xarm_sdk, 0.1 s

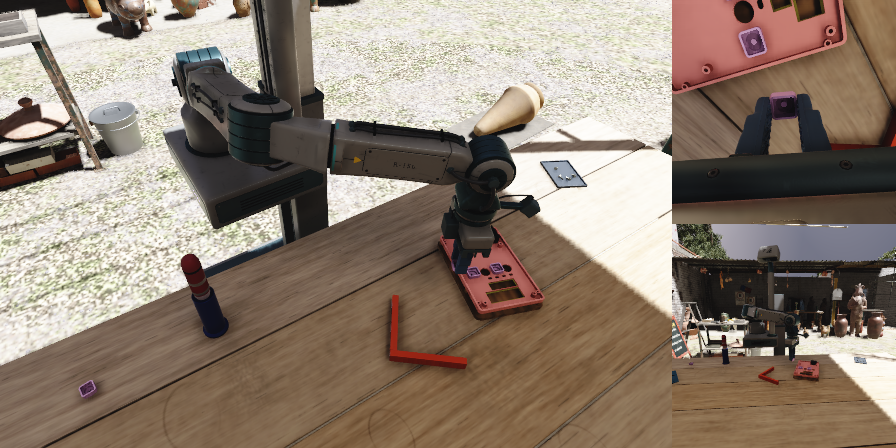R -186 608 94, 0 0 -100, 53 85 -1, 22. Base. Camera 272 927 688, -37 -62 -69, -85 53 -2
arm.set_servo_cartesian([-185.5, 608.0, 94.0, -179.7, -0.1, 148.1])
arm.set_gripper_position(170)
base.move(0.0, 0.0, 0.0)

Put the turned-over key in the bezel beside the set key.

arm.set_servo_cartesian([-232.8, 614.2, 85.7, -180.2, -0.2, 155.1])
arm.set_gripper_position(125)
base.move(0.2, 0.0, 0.0)
